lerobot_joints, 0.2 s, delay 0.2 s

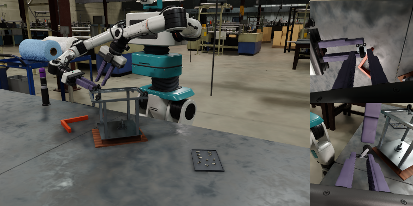R joints 60 45 -78 80 -39 76 -98, 400 -77 147, -40 84 -38, 91 42 -1, 24. L joints 99 26 -103 120 -105 52 -55, 393 -50 190, 21 -46 -86, -36 78 -50, 26. Torso joints 369. Base. Camera 1150 1012 459, -70 -65 -29, -68 73 0
{"right_j1.pos": 59.7, "right_j2.pos": 44.9, "right_j3.pos": -77.9, "right_j4.pos": 80.3, "right_j5.pos": -39.4, "right_j6.pos": 75.9, "right_j7.pos": -98.0, "right_grip.pos": 19, "left_j1.pos": 99.4, "left_j2.pos": 26.4, "left_j3.pos": -103.3, "left_j4.pos": 120.4, "left_j5.pos": -104.6, "left_j6.pos": 51.9, "left_j7.pos": -54.5, "left_grip.pos": 20, "t1.pos": 368.5, "forward.pos": 0.0, "left.pos": 0.0, "turn_left.pos": 0.0}

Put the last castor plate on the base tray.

{"right_j1.pos": 59.7, "right_j2.pos": 44.9, "right_j3.pos": -77.9, "right_j4.pos": 80.3, "right_j5.pos": -39.4, "right_j6.pos": 75.9, "right_j7.pos": -98.0, "right_grip.pos": 0, "left_j1.pos": 97.4, "left_j2.pos": 24.3, "left_j3.pos": -104.5, "left_j4.pos": 118.5, "left_j5.pos": -107.7, "left_j6.pos": 51.3, "left_j7.pos": -53.5, "left_grip.pos": 20, "t1.pos": 368.5, "forward.pos": 0.0, "left.pos": 0.0, "turn_left.pos": 0.0}
